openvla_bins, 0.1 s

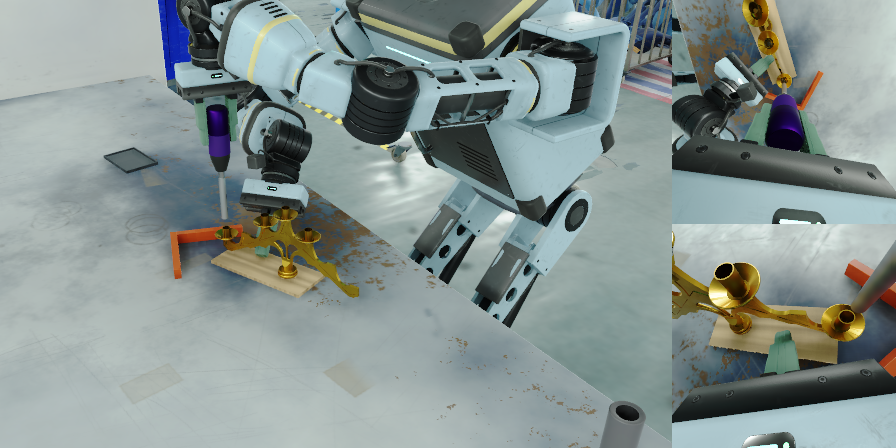R -130 45 1289, -20 94 -28, -96 -13 24, 0. L -195 -147 1207, 0 88 47, -92 19 -35, 36. Base. Camera 1442, 1 -88 -48

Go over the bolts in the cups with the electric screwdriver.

128 128 128 128 128 128 0 128 128 128 128 128 128 1 128 128 128
